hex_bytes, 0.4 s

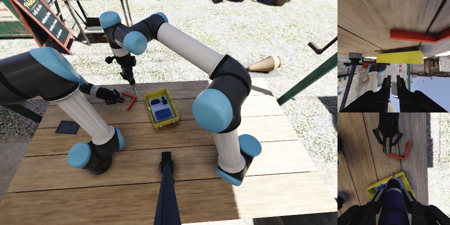R -220 519 539, 0 100 0, 9 0 100, 44. L -336 726 518, 93 32 -20, 20 2 98, 13. Camera 847, 0 87 50, 100 0 0

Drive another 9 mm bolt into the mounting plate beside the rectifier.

54E9608C78008007FF97D9C455D4F1693B48648E5D
